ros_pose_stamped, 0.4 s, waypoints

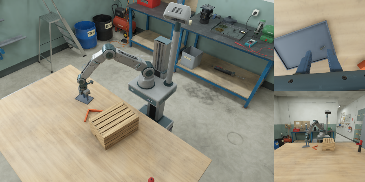R 494 -344 39, 0 0 -100, 2 100 0, 34. Base. Camera 1187 840 1351, -56 -47 -68, -66 75 2
pose: {position: {x: 0.4937, y: -0.3441, z: 0.0390}, orientation: {x: -0.008, y: -1.000, z: 0.000, w: 0.002}}
gripper: {position: 0.0340}
base: {forward: 0.0000, left: 0.0000, turn_left: 0.000}

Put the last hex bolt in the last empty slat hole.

pose: {position: {x: 0.4941, y: -0.3442, z: 0.0356}, orientation: {x: 0.272, y: -0.962, z: 0.001, w: 0.002}}
gripper: {position: 0.0295}
